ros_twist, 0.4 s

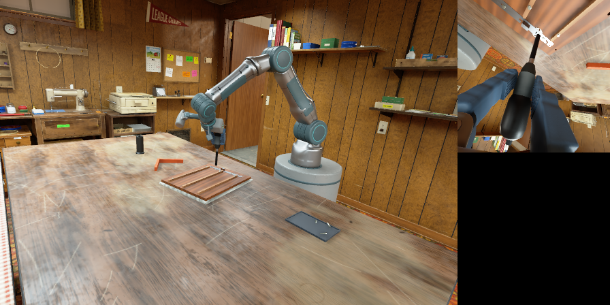R 454 -236 921, -58 -40 -71, 57 -82 0, 30. Base. Camera 1193 682 1213, -64 -71 -28, -75 66 7

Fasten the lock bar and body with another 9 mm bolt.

twist: {linear: {x: -0.003, y: 0.001, z: -0.013}, angular: {x: 0.00, y: 0.00, z: 0.00}}
gripper: {position: 0.021}
cmd_vel: {linear: {x: 0.000, y: 0.000}, angular: {z: 0.000}}
